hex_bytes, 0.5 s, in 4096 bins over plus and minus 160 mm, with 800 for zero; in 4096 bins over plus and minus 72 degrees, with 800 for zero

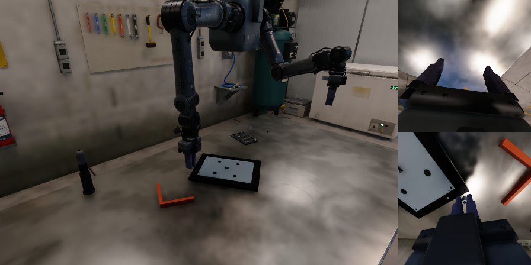R -42 529 859, 0 100 0, -61 0 -80, 13. L 622 312 1079, 0 100 1, 53 -1 85, 94. Base. Camera 608, 0 40 92, 100 1 0

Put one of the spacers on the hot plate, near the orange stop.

80780A9E6800800800FFF800800800800800800000800800800
